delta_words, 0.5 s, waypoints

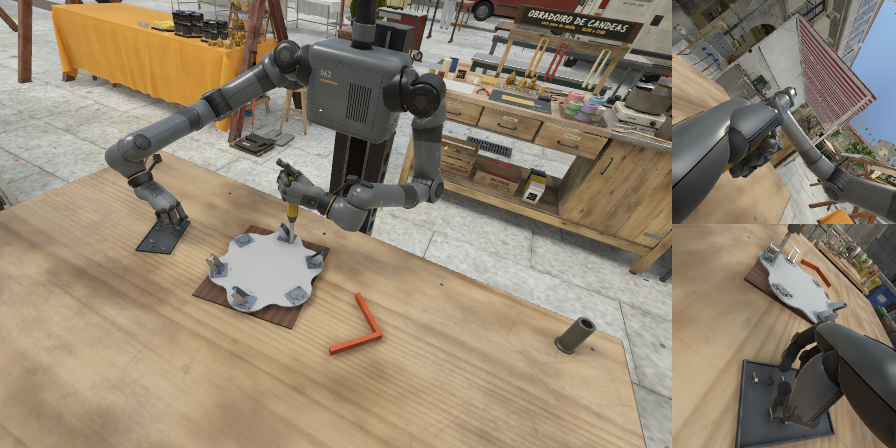R -421 661 753, 2 100 -2, 87 -3 -49, 3, tips 17 32 108, 25 60 109, 6 44 75, -13 40 67. L -91 457 776, -54 -14 83, 82 15 55, 0, tips 70 -93 79, 24 -39 72, 6 -38 71, -13 -34 66. Camera 690, 7 63 77, 99 -11 0

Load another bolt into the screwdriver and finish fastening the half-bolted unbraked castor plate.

R near 1 open 1t500500500i500500500m500500500r500500499 L down 5 near 1 tipaway 1t497499500i500499496m500498494r500497495
